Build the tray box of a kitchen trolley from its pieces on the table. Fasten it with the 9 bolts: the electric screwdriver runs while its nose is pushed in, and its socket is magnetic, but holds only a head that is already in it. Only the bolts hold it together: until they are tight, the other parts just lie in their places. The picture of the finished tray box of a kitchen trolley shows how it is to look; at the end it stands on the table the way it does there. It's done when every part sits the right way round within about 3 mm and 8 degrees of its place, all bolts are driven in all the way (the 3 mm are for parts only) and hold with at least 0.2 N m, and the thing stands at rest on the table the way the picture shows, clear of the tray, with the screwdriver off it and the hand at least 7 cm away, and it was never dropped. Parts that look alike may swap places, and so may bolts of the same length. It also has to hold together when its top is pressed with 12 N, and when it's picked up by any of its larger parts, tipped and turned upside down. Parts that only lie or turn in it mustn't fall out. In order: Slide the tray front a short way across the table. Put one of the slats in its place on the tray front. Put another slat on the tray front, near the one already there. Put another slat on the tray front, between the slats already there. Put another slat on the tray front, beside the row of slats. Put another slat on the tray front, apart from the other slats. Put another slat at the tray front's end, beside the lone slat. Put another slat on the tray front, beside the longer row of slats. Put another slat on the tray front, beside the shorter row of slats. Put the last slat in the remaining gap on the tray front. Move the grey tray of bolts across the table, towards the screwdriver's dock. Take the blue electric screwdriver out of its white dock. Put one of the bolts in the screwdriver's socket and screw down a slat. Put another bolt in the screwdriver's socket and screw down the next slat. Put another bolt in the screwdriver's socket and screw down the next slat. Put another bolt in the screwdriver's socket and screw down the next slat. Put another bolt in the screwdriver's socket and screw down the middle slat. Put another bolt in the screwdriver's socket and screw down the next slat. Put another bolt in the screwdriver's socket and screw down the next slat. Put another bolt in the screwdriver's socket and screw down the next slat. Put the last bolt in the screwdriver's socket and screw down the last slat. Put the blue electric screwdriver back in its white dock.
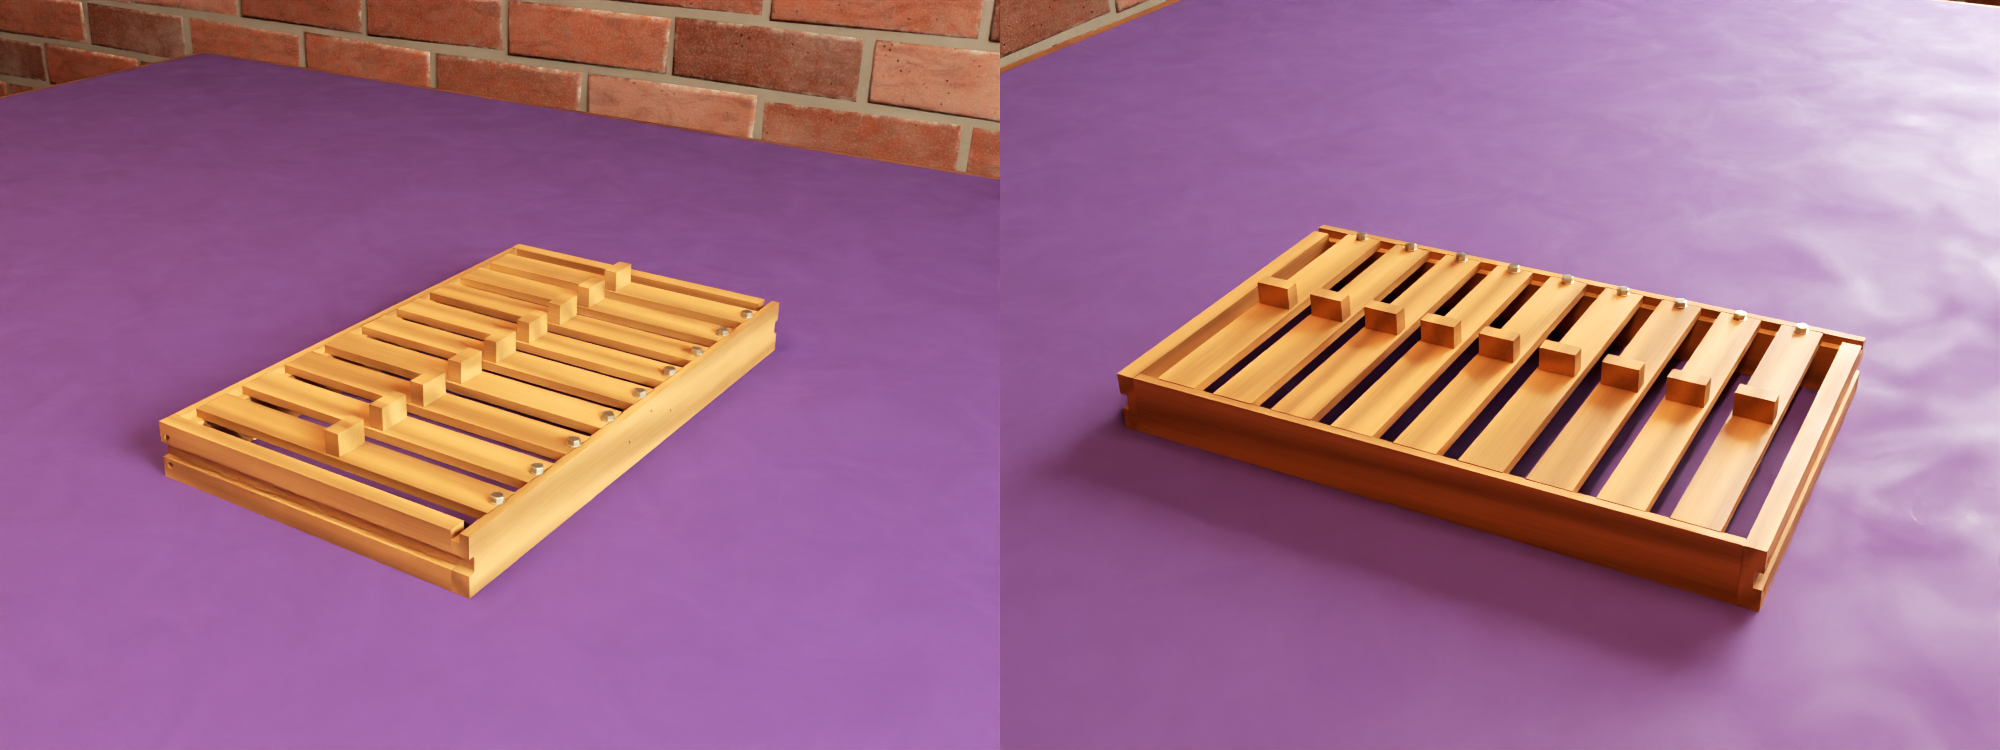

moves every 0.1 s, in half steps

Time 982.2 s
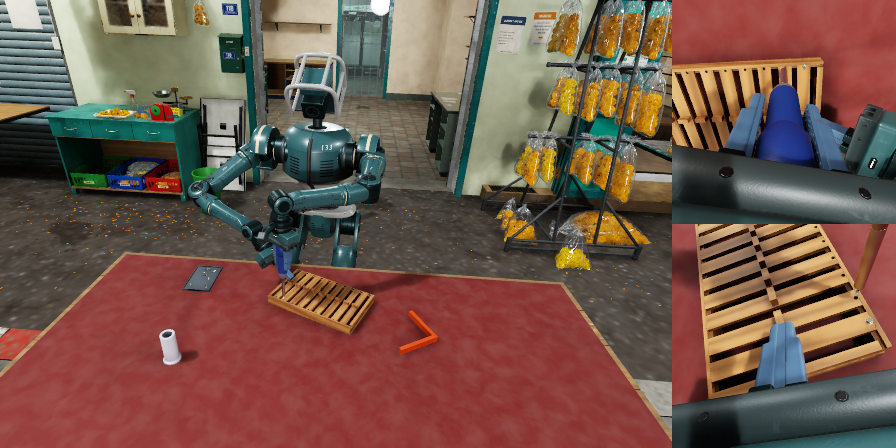C528 R463703534565561455443499418000e372661602 L464679510502600501430501571036e527627546

L499504502
L499502502
L500502500
hold
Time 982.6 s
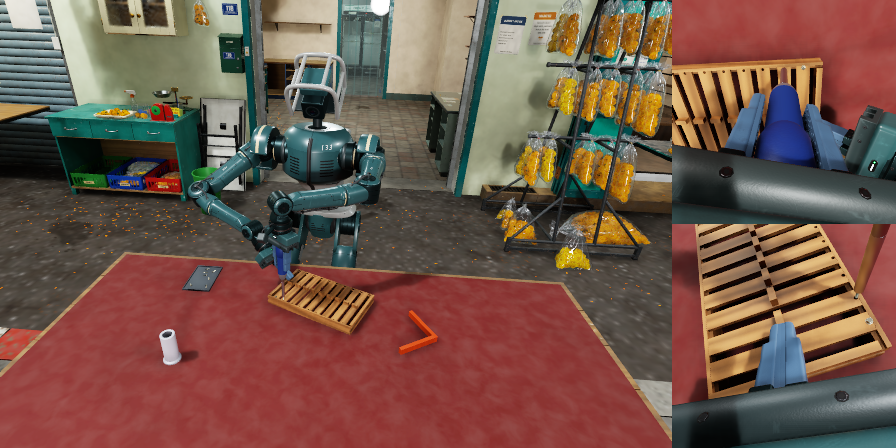C528 R463703534565561455443499418000e372661602 L464680510502600501430501571036e527627546

L502500501
L502500501
hold
L500500500
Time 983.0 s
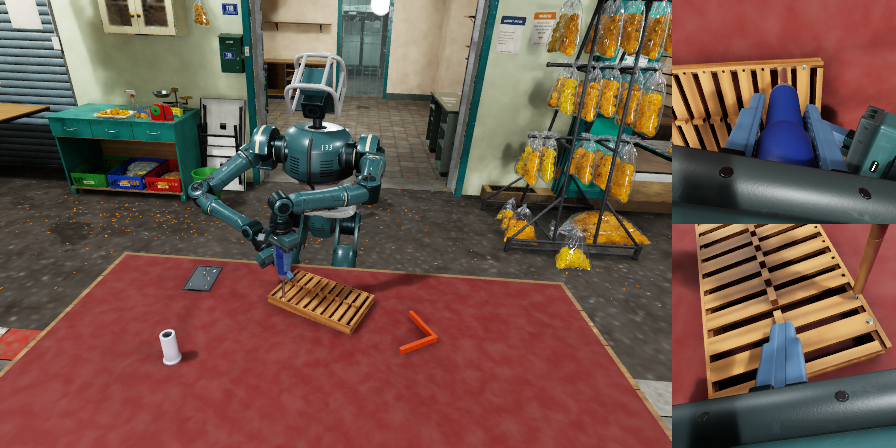C528 R463703534565561455443499418000e372661602 L464680510502600501430501571036e527628546

L500502500
L500504500
hold
L500500500
